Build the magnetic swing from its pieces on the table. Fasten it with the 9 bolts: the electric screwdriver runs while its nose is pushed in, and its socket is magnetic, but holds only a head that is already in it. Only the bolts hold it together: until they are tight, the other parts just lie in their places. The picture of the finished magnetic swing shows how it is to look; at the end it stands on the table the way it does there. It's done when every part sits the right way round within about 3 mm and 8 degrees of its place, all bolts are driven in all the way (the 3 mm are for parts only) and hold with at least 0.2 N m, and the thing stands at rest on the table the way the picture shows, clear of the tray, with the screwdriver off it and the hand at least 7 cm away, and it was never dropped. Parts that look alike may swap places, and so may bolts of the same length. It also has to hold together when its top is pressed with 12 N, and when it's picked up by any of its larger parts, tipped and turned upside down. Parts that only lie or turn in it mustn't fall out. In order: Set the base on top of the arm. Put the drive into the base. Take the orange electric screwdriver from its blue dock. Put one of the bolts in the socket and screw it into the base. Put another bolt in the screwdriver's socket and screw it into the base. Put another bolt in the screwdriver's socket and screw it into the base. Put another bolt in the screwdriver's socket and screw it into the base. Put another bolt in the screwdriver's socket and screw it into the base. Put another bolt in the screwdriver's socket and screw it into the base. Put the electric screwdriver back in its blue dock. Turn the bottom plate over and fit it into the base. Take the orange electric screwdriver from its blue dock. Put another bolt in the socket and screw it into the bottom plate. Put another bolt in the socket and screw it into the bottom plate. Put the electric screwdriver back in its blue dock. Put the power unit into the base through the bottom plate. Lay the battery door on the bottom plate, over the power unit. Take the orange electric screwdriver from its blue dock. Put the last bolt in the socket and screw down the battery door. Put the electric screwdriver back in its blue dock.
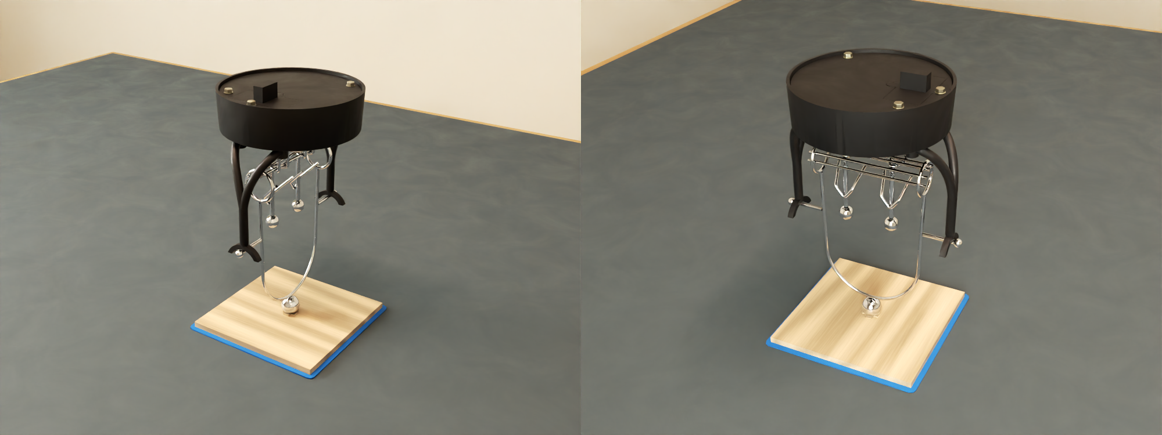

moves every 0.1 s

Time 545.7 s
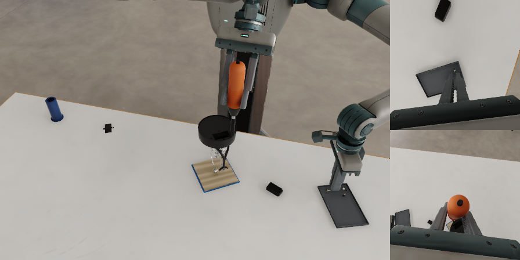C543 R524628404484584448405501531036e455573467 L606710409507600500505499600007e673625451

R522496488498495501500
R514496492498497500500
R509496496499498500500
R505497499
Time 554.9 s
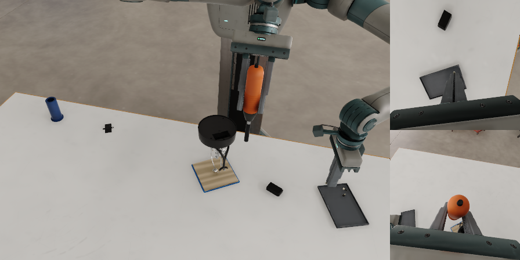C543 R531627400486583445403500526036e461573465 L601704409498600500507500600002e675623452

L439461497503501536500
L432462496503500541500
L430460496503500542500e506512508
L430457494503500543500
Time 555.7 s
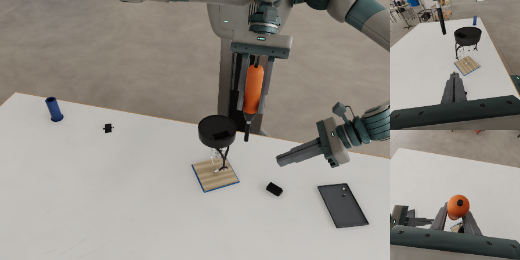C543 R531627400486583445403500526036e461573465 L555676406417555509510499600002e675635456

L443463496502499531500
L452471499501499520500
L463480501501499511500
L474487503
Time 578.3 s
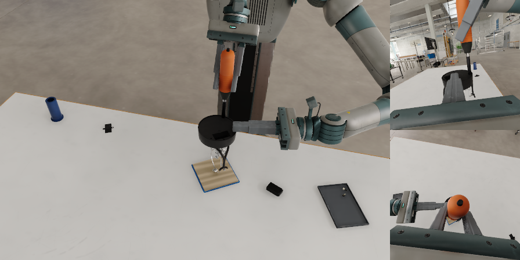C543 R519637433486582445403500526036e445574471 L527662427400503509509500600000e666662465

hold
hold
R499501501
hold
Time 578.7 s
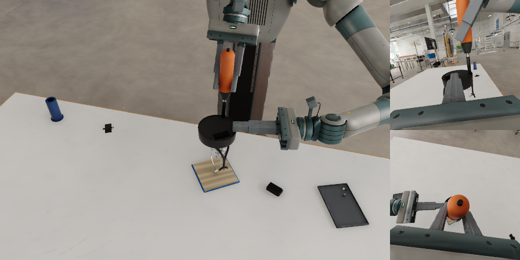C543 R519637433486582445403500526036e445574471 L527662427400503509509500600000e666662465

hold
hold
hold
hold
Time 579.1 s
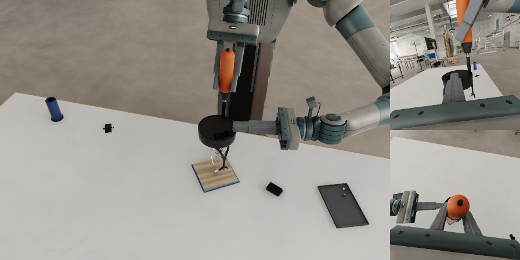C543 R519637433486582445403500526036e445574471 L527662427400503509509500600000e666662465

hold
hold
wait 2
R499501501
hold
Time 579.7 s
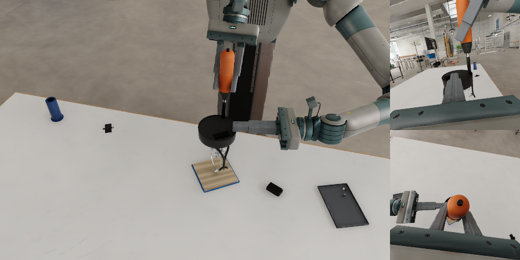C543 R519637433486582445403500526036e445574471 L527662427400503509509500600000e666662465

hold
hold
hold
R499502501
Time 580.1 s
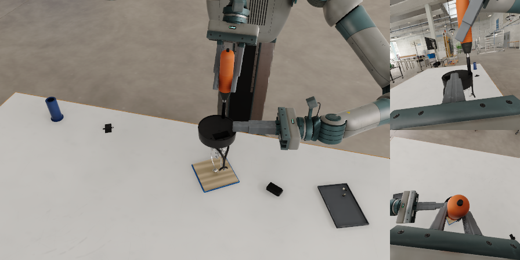C543 R519637433486582445403500526036e445574471 L527662427400503509509500600000e666662465

hold
hold
hold
hold
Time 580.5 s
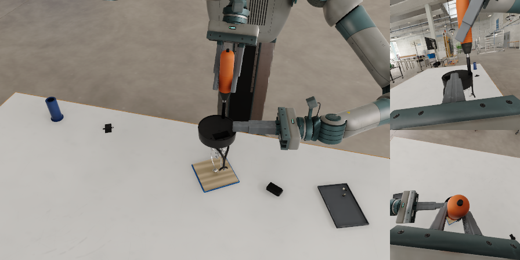C543 R519637433486582445403500526036e445574471 L527662427400503509509500600000e666662465

R499502501
hold
hold
hold
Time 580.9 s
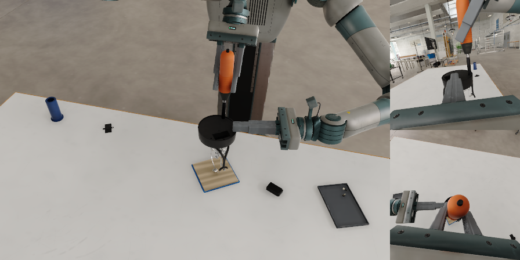C543 R519637433486582445403500526036e445574471 L527662427400503509509500600000e666662465

R499502501
hold
hold
R499502501
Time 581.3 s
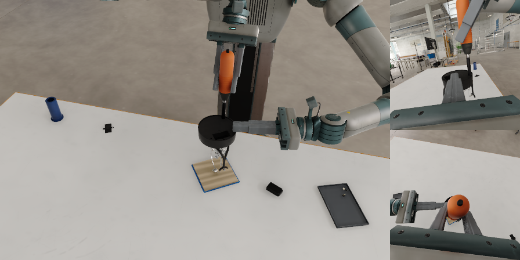C543 R519638433486582445403500526036e445575471 L527662427400503509509500600000e666662465

hold
hold
hold
hold
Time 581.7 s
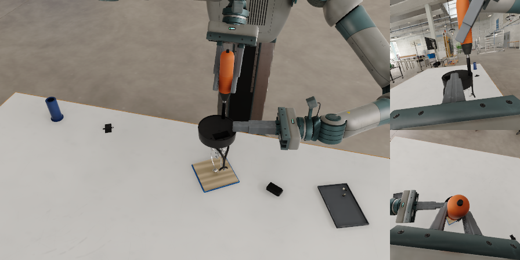C543 R519638433486582445403501525036e445575471 L527662427400503509509500600000e666662465

R499502501
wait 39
R499501501 L500501501
R499500501
R499499501
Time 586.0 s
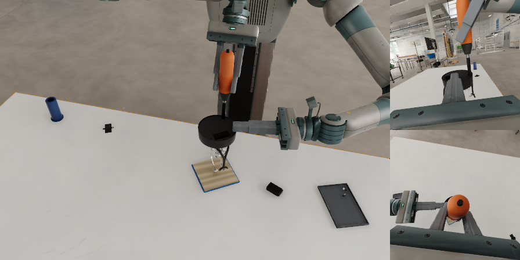C543 R519638433486582445403500526036e445575471 L527662427400503509509500600000e666663465

R499498501
R499497501
R499495501
R499494500
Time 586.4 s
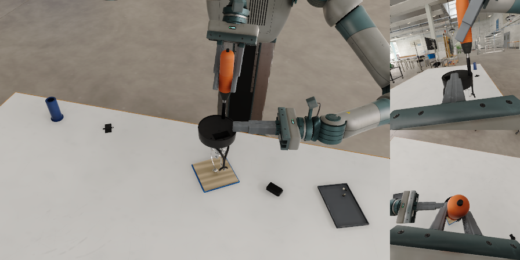C543 R519637433486583445403500526036e445574471 L527662427400503509509500600000e666663465

R499489500
R499482501
R501474498
R504468491
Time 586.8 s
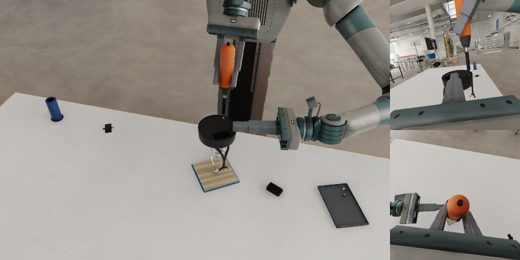C543 R519631432486583445403500526036e445571472 L527662427400503509509500600000e666663465

R509470478 L503500500
R515482463 L509498500
R519494452 L521494499500500499500
R520501447 L534488498500500498500
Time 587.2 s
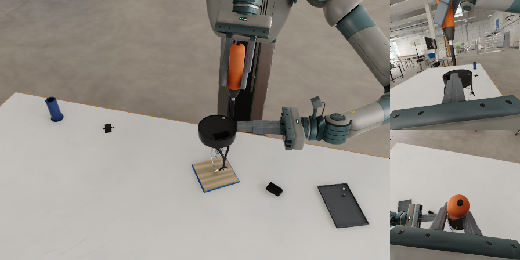C543 R524626419486583446403500526036e450569470 L531662426400504509509500600000e668662466

R519501450 L544492496503500493500e533466506
R515500458 L550503494507499484500
R510500468 L553517491511498474514
R506500478 L555528489513496467506
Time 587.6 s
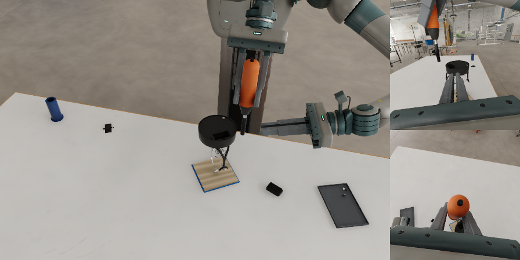C543 R529627404485583446403500526036e458572466 L549664423403524508506489599013e681646468

R504499486 L556534487515494464500
R502498492 L558536486515492463505
R501498496 L560535485514490462506
R501498499 L560535485512488462500
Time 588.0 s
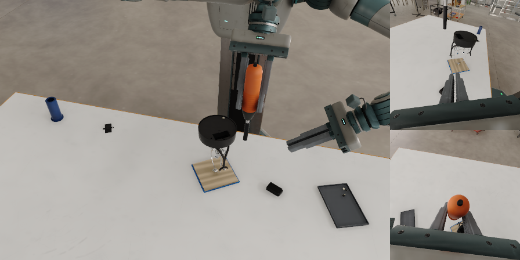C543 R530627400486583445403500526036e460573465 L570677418422562507487473595006e687628467

L561534485510486462503
R500498501 L562533485509485462500
L563532484507484462500
L563531484506483462500
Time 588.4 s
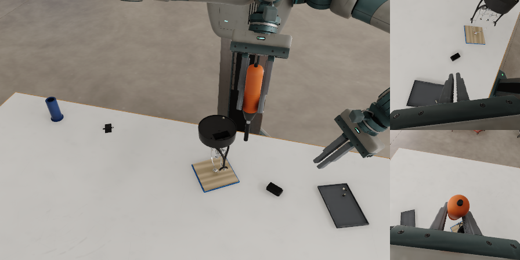C543 R531627400486583445403500526036e461573465 L592689412456590504458475587008e687621464

L561533485504483464500
L557535487502483466500
L546536490500486472505
L532533493499490480500
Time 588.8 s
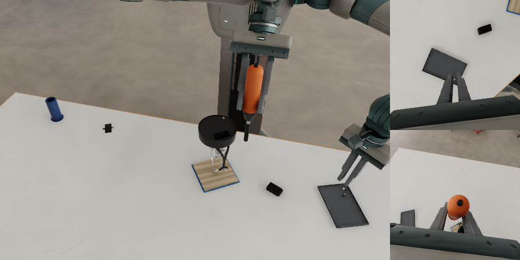C543 R531627400486583445403500526036e461573465 L611701406492600501435494576013e682621459

L518528497499495488500
L509521500500498494497e492506493
L502514501500499497500
L500507501
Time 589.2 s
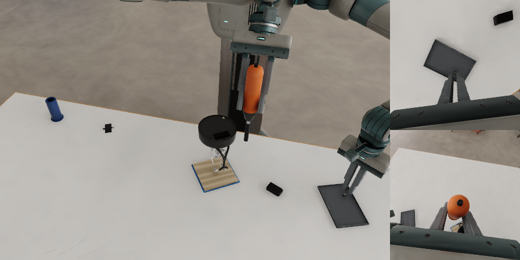C543 R531627400486583445403500526036e461573465 L615709405500600501432499574010e680623457

L499504501
hold
L499500502
hold
L499499502
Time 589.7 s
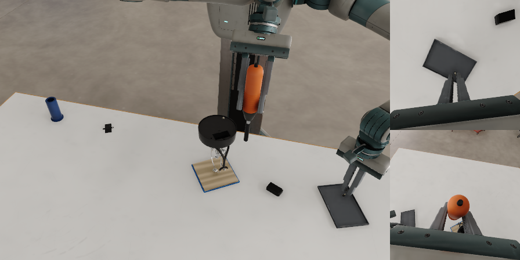C543 R531627400486583445403500526036e461573465 L614710406500600501432500574010e680624457

hold
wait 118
L499500501
L499505501
L498509501
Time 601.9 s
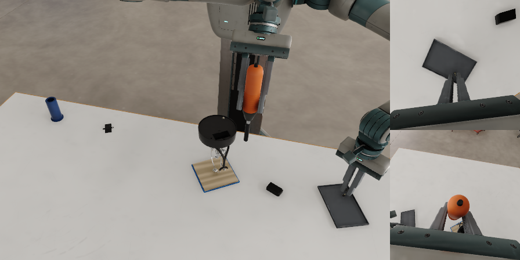C543 R531627400486583445403500526036e461573465 L614711406500600501432500574010e679624457

L498510501499500500500
L499508501
L499506501
L499504501
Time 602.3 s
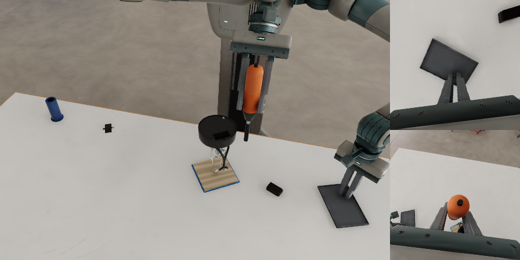C543 R531627400486583445403500526036e461573465 L614714406500600500432500574010e679625457

L499502501
hold
hold
L499499502500500500497
hold
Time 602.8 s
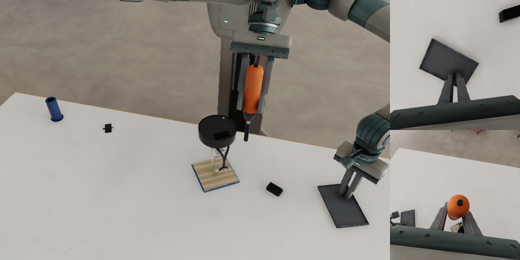C543 R531627400486583445403500526036e461573465 L614715406500600500432500574010e679626457

L499499501500500500509
L500499501500500500497
L500498501500500500497
L500494501
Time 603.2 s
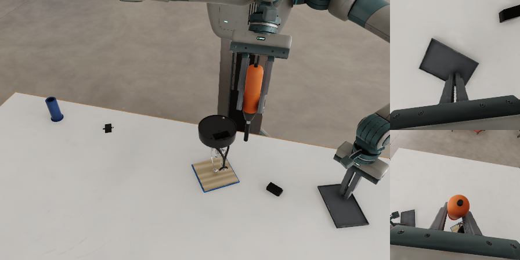C543 R531627400486583445403500526036e461573465 L614715406500600500432500574006e679626457

L499492500
L496494497
L495498496
L496502497
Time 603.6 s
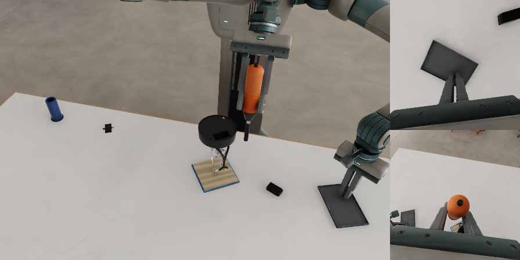C543 R531627400486583445403500526036e461573465 L613714405500600500432500574006e678626456

L498504499
hold
L500501502
hold
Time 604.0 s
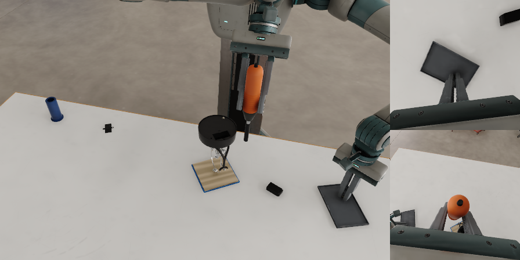C543 R531627400486583445403500526036e461573465 L613715404500600500432500574006e677626455

hold
hold
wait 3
L499499501500500500505
hold
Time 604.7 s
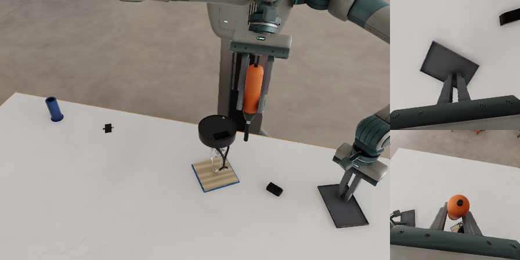C543 R531627400486583445403500526036e461573465 L613715404500600500432500574011e677626455

hold
L501498502501500499500
L503497504502500497500
L504497505503500496500
L504497505503500496500
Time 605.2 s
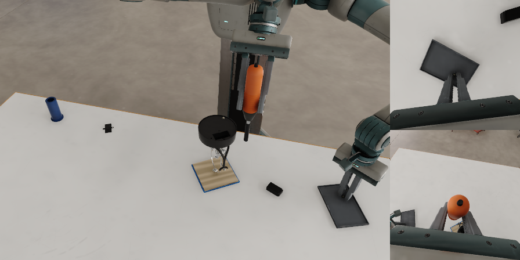C543 R531627400486583445403500526036e461573465 L614715405503600503432500574011e677626455

L503498504
L501500503
hold
hold
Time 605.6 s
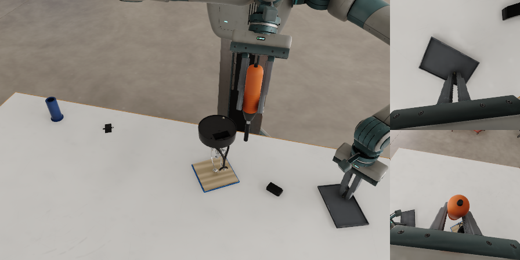C543 R531627400486583445403500526036e461573465 L615715406505600504432500574011e676626454

hold
L499499501501500500489
hold
hold
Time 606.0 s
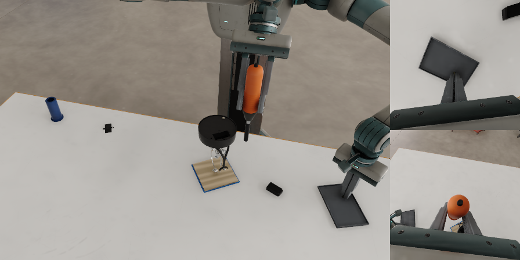C543 R531627400486583445403500526036e461573465 L615715406505600505432499574002e676626454

hold
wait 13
L500498501
L500492501
L498484501
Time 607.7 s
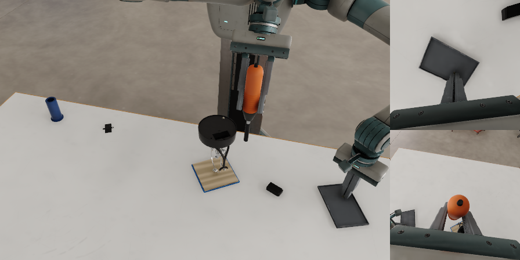C543 R531627400486583445403500526036e461573465 L615714406505600505432499574002e676626454

L490471501499502504500
L480461500500506509500
L464459500500511519500
L449461499499516528500
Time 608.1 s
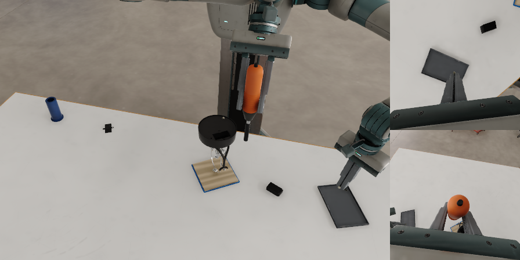C543 R531627400486583445403500526036e461573465 L606702405491599505440490579002e678623455

L439465499497519534500e506500506
L435465499495520537500
L433465500493519538500
L431464501491518538500
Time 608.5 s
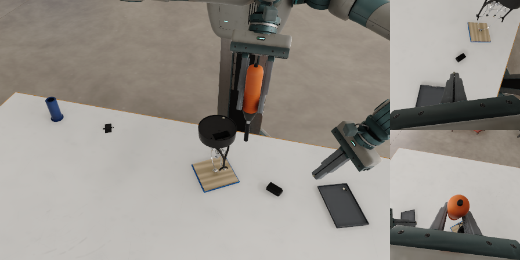C543 R531627400486583445403500526036e461573465 L584690405451587507469475592002e680624457

L431462500489517538500
L432461499487515538500
L434461498485513538500
L436461498484511538500
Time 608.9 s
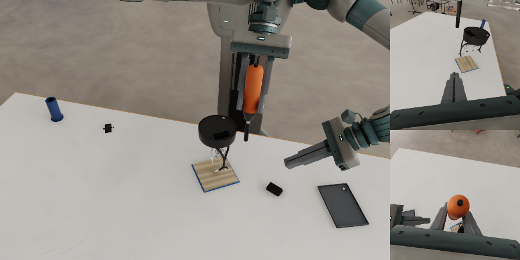C543 R531627400486583445403500526036e461573465 L560677405419558509498482598002e677632457

L439463499484509535500
L442466502486506529500
L449472503490503520500e474529492
L458479504494501512500
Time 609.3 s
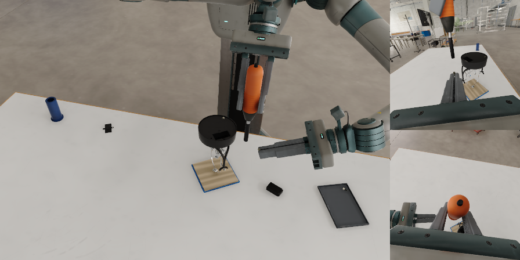C543 R531627400486583445403500526036e461573465 L541666405405530509509498600002e669646456

L470485503
L479490503
L487494503
L491496503
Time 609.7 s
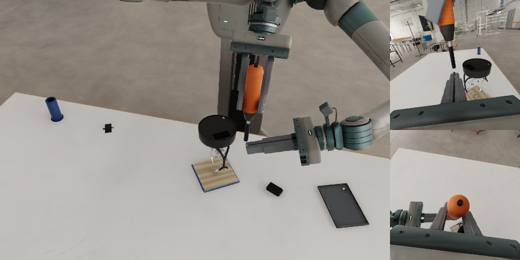C543 R531627400486583445403500526036e461573465 L534663405404528508509500600002e665647453

hold
hold
hold
L499499502
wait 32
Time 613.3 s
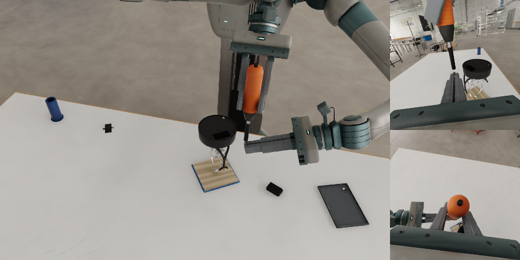C543 R531627400486583445403500526036e461573465 L533662406404528508509500600002e664647453

L499499501500500500509
L499496502
L499493502500500500509
L500491502500500500509
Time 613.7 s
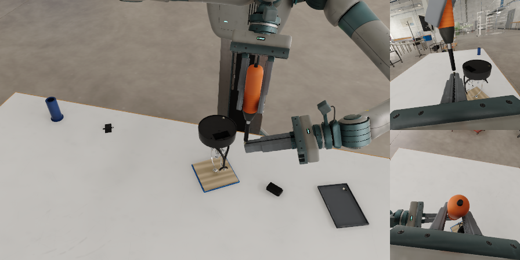C543 R531627400486583445403500526036e461573465 L533661406404528508509500600002e664647453

L500492502
L500494502500501501509
L499495502500500502500
L498496501500500506500
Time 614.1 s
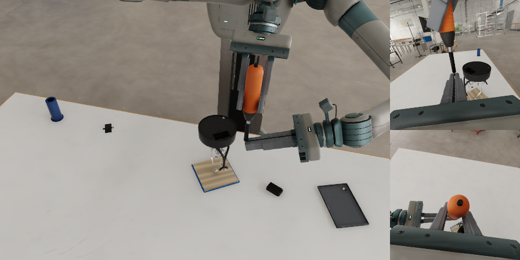C543 R531627400486583445403500526036e461573465 L533659406404526509509500600002e664646452

L498495502501500510500
L497495502501500513500
L497495501501500515509
L497495501501500514500
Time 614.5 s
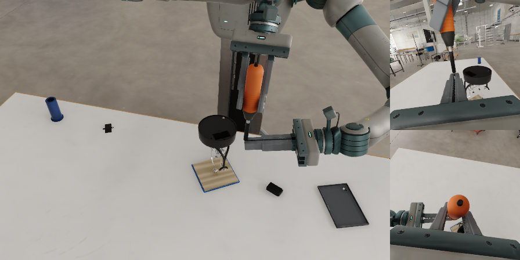C543 R531626400485582445403500526036e461573465 L533659406401511509509500600003e662655456

L498495501501500513500
L498495501500500510500
L499495501
L499494502500500503500
